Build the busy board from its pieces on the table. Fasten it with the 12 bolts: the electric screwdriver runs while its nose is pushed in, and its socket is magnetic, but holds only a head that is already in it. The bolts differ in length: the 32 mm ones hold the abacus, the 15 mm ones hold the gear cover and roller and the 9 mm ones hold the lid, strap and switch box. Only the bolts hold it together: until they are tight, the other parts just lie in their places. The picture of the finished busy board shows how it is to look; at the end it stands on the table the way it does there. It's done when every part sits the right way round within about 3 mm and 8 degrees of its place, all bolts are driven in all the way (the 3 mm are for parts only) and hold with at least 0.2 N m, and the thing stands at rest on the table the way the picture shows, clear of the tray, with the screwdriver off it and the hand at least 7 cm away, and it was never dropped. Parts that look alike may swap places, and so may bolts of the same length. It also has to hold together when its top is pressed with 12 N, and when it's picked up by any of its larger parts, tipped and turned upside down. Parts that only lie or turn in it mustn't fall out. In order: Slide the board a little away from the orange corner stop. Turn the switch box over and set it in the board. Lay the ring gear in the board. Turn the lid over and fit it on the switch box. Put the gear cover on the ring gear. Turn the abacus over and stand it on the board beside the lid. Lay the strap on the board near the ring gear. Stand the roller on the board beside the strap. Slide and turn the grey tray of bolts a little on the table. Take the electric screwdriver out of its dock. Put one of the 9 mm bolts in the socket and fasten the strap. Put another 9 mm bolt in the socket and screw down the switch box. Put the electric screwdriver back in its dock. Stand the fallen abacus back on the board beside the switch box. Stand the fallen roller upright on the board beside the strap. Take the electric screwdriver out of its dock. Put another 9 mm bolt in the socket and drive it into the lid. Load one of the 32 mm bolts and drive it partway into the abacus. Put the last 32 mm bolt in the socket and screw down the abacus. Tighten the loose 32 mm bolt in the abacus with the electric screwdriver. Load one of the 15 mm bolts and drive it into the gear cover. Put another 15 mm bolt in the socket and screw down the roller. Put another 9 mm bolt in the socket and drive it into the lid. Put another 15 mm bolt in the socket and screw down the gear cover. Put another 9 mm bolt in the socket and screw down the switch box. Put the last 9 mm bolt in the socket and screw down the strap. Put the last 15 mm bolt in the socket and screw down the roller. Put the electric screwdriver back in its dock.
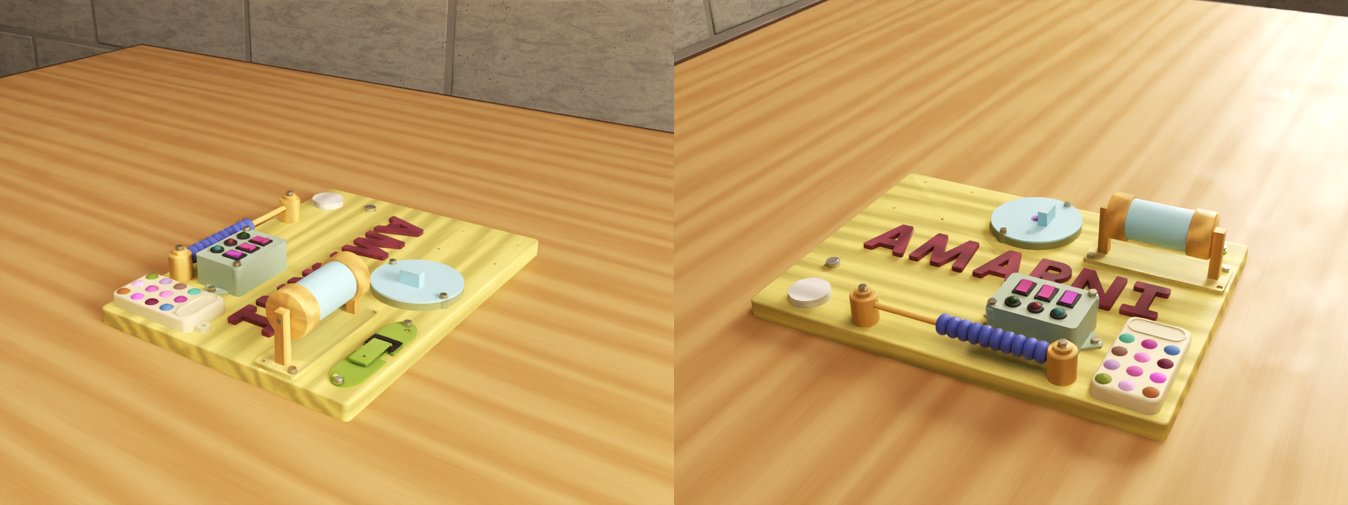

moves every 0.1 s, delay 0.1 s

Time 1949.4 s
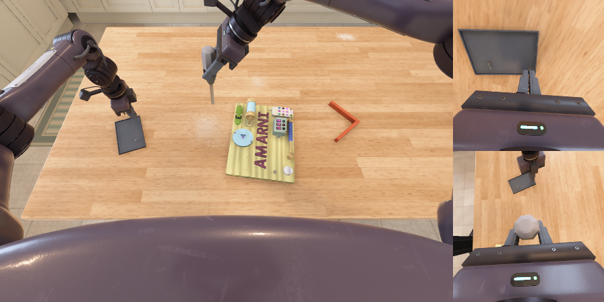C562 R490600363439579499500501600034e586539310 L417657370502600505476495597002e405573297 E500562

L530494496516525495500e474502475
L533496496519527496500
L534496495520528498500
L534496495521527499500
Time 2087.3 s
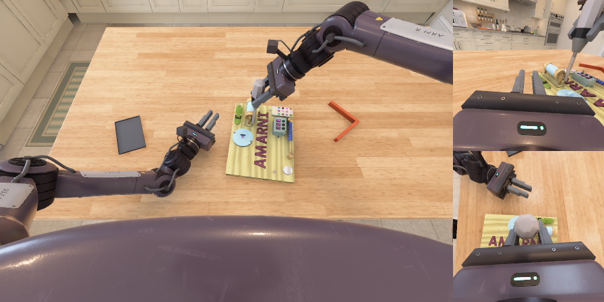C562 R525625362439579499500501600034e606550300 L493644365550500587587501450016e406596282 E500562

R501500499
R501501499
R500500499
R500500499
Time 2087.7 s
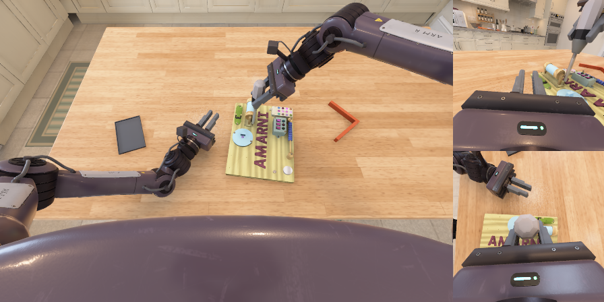C562 R525626363439579499500501600034e606550300 L493644365550500587587501450016e406596282 E500562

R500501498
hold
hold
hold
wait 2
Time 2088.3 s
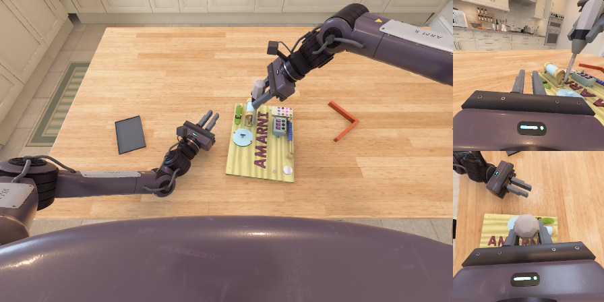C562 R525626363438579500500500600034e606550300 L493644365550500587587501450016e406596283 E500562

hold
hold
hold
R500500499
R500497499
R499495499
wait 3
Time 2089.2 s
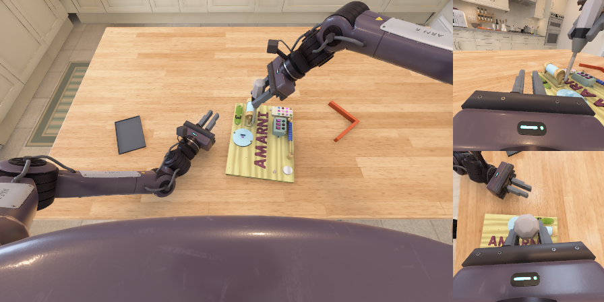C562 R525625363439579499500501600034e606550300 L493644365550500587587501450016e406596282 E500562

R500500499
R500501499
R500501499
R500500499
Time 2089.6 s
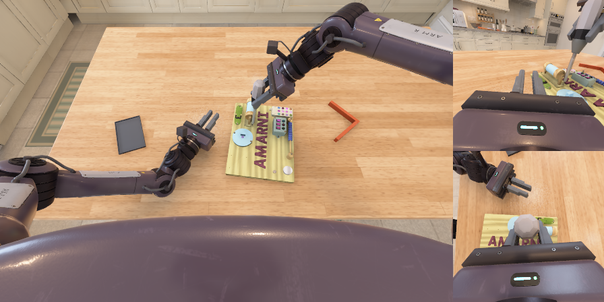C562 R525626363439579499500501600034e606550300 L493644365550500587587501450016e406596282 E500562

R499500498
hold
hold
hold
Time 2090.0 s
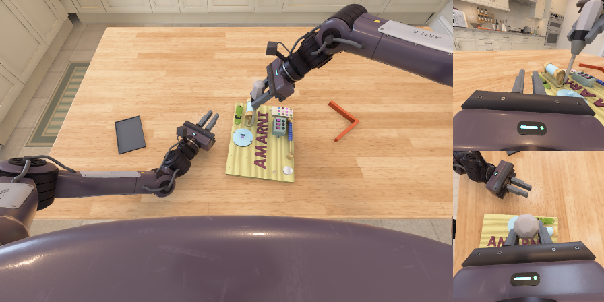C562 R525626363439579500500501600034e606551300 L493644365550500587587501450016e406596282 E500562

hold
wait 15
R500499499 L502499496499500501500
R500501499 L505500490496500503500
R500502498 L510502483491501506503
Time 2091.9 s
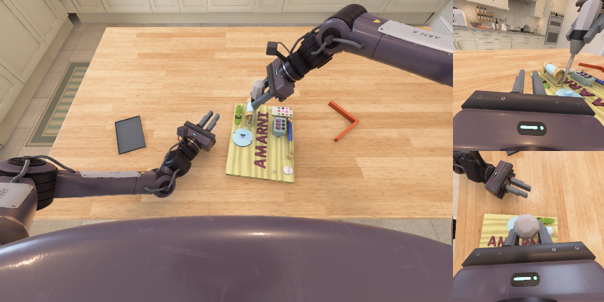C562 R525627363439579500500501600034e606551300 L494644364550502587587501450016e406596282 E500562

R500502498 L516504476485502510500
R500503498 L522506468481503512496
R501506498 L525508461478503514500
R501506498 L525509459477503515491
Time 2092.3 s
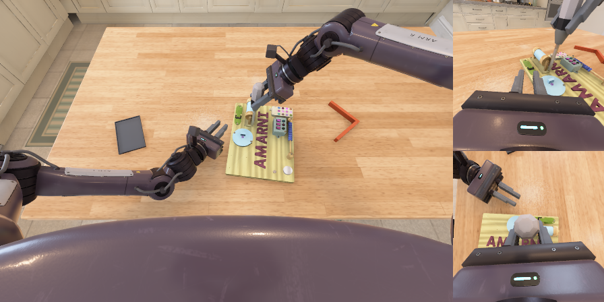C562 R525628363439579500500500600034e606552300 L502646353550530581585502447019e402591283 E500562

R501508498 L524508461479503513500
R501507498499500500500 L519508469483503511500
L512510478487502508500e507499508
L506512487492501505500
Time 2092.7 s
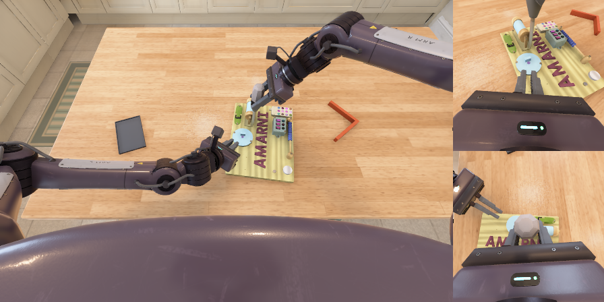C562 R525629363438578500500500600034e606552301 L511650338545560566582502443009e402589286 E500562

L503512494
L501510498
L500507499499501500500
L499504500
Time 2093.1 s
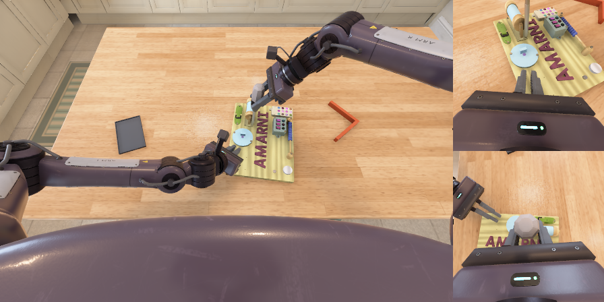C562 R525629363438578500500500600034e606552301 L512655336543565563582502442009e404589288 E500562

R500506497 L499502500500500500500
hold
hold
R501506498
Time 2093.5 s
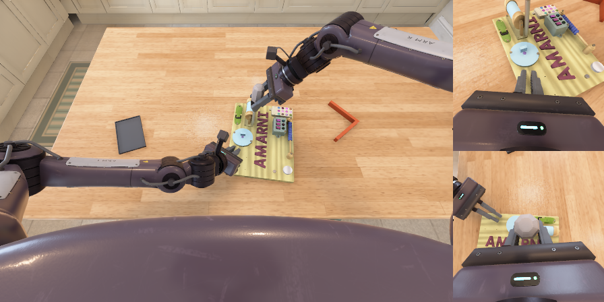C562 R525630363438578500500500600034e606552301 L512656336543565563582502442009e404590288 E500562

hold
hold
hold
hold
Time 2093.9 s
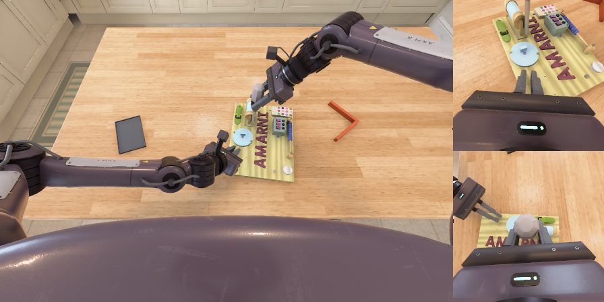C562 R525630363438578499500500600034e606552301 L512656336543565563582502442009e404590288 E500562

R500506497
hold
hold
hold
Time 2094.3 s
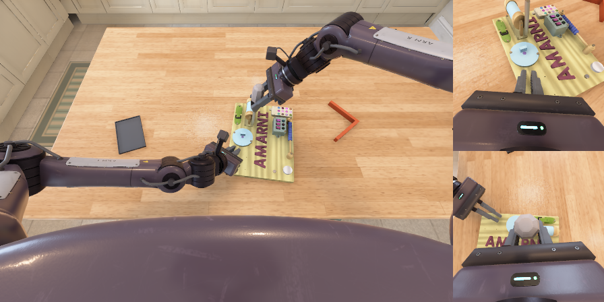C562 R525630363438578500500500600034e606552301 L512656336543565563582502442009e404590288 E500562

hold
hold
hold
hold
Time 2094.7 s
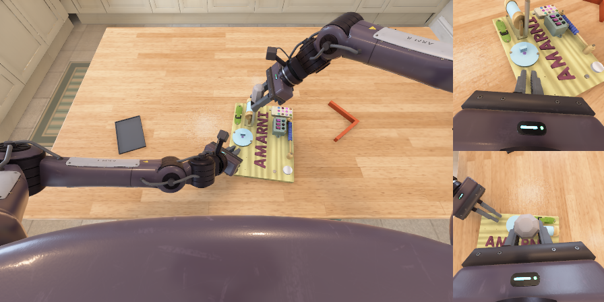C562 R525630363438578500500500600034e606553301 L512656336543565563582502442009e404590288 E500562

R501505498
hold
hold
hold
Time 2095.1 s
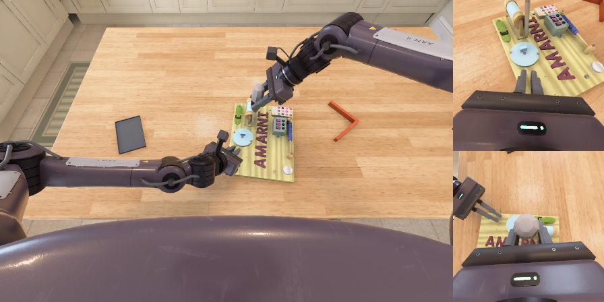C562 R525630363438578499500500600034e605553301 L512656336543565563582502442009e404590288 E500562

hold
R500505498
hold
hold
